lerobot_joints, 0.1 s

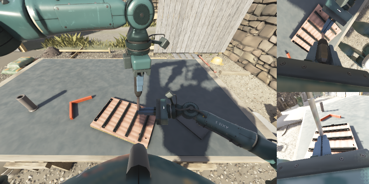R joints 32 46 -56 111 -65 31 -66, 404 -10 115, 14 97 -21, 99 -15 0, 2. L joints 113 15 -93 95 112 -91 0, 406 0 274, 0 0 -100, -98 -19 0, 30. Torso joints 337. Base. Head 0 43. Camera 112 0 510, 73 0 -68, 0 -100 0
{"right_j1.pos": 32.3, "right_j2.pos": 46.0, "right_j3.pos": -56.2, "right_j4.pos": 111.4, "right_j5.pos": -65.4, "right_j6.pos": 31.5, "right_j7.pos": -66.1, "right_grip.pos": 1, "left_j1.pos": 112.7, "left_j2.pos": 15.4, "left_j3.pos": -93.1, "left_j4.pos": 94.8, "left_j5.pos": 112.3, "left_j6.pos": -90.7, "left_j7.pos": 0.0, "left_grip.pos": 27, "t1.pos": 336.8, "forward.pos": 0.0, "left.pos": 0.0, "turn_left.pos": 0.0, "pan.pos": 0.1, "tilt.pos": 42.9}

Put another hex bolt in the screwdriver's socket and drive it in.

{"right_j1.pos": 32.4, "right_j2.pos": 46.0, "right_j3.pos": -56.2, "right_j4.pos": 111.5, "right_j5.pos": -65.4, "right_j6.pos": 31.4, "right_j7.pos": -66.1, "right_grip.pos": 0, "left_j1.pos": 112.8, "left_j2.pos": 15.4, "left_j3.pos": -93.2, "left_j4.pos": 94.9, "left_j5.pos": 112.4, "left_j6.pos": -90.7, "left_j7.pos": 0.7, "left_grip.pos": 0, "t1.pos": 336.9, "forward.pos": 0.0, "left.pos": 0.0, "turn_left.pos": 0.0, "pan.pos": 0.0, "tilt.pos": 42.9}
